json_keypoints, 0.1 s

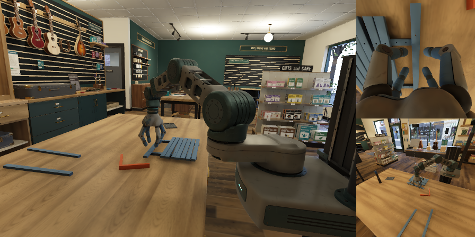R 563 -345 56, 0 0 -100, 70 -71 0, 58, tips 0 -38 158, 39 0 158, 0 39 158, -39 0 158. Base. Camera 277 583 398, 16 -96 -21, -99 -17 4
{"arm": {"points": [563.2, -344.5, 175.9, 535.2, -316.9, 56.0, 590.0, -372.4, 55.8], "thumb": [0.0, -38.0, 157.7], "index": [39.1, 0.0, 157.8], "middle": [0.0, 39.1, 157.5], "ring": [-39.4, 0.0, 157.7]}, "base": [0.0, 0.0, 0.000]}

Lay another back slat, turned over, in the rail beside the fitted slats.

{"arm": {"points": [563.1, -344.4, 165.8, 537.2, -318.9, 45.9, 588.1, -370.4, 45.8], "thumb": [0.0, -37.0, 157.7], "index": [37.1, 0.0, 157.8], "middle": [0.0, 37.1, 157.5], "ring": [-37.4, 0.0, 157.7]}}
